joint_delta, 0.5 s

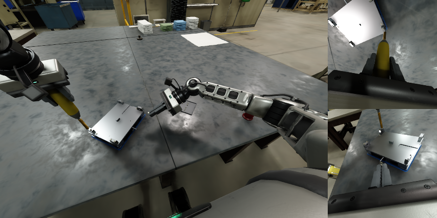R joints 47 48 -61 94 -60 54 -72, 444 -78 84, -1 88 -47, 100 1 0, 2. L joints 124 45 -115 112 94 -76 74, 463 191 224, 30 5 -95, -18 98 0, 34. Torso joints 348. Base. Head -18 47. Camera 115 -25 461, 65 -21 -73, -31 -95 0

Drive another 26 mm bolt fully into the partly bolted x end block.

R500500500500500500500498 L502501503499504497497466 B500500500 E500500
